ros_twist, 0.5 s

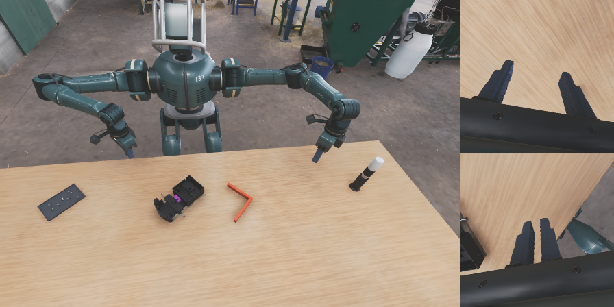R 361 -251 152, 0 0 -100, -77 -64 0, 10. L 527 484 260, 0 0 -100, -63 77 0, 62. Base. Camera 1002 27 863, -64 15 -75, 15 99 6

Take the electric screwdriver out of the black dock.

right_twist: {linear: {x: 0.000, y: 0.000, z: 0.000}, angular: {x: 0.00, y: 0.00, z: 0.00}}
right_gripper: {position: 0.010}
left_twist: {linear: {x: 0.022, y: 0.023, z: -0.004}, angular: {x: -0.01, y: 0.01, z: 0.01}}
left_gripper: {position: 0.062}
cmd_vel: {linear: {x: 0.000, y: 0.000}, angular: {z: 0.000}}
